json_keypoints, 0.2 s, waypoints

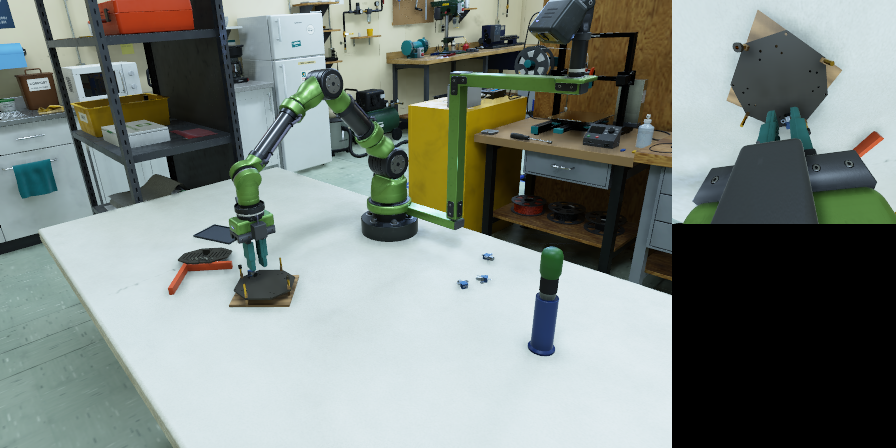R 462 13 68, 0 -1 -100, 100 -6 0, 20. Camera 946 965 590, -56 -73 -38, -77 63 -6
{"arm": {"points": [462.4, 15.1, 188.1, 442.5, 14.7, 68.1, 482.1, 12.1, 68.1]}}

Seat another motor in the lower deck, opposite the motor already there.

{"arm": {"points": [452.2, 51.3, 208.0, 415.8, 59.9, 87.9, 487.5, 35.7, 88.3]}}
